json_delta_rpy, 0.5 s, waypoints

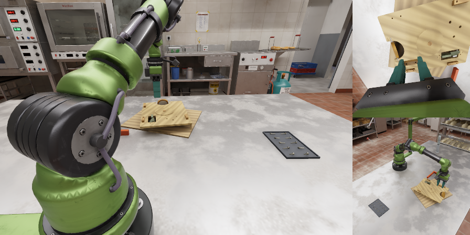R 542 -57 99, -1 0 -100, -100 -8 1, 34. Camera -174 -122 314, 90 -2 -43, -3 -100 -1

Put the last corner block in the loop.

{"arm": {"position": {"x": 24.0, "y": -88.6, "z": -34.2}, "rotation": {"roll": -0.1, "pitch": -0.2, "yaw": 0.8}, "grip": 0.33}}
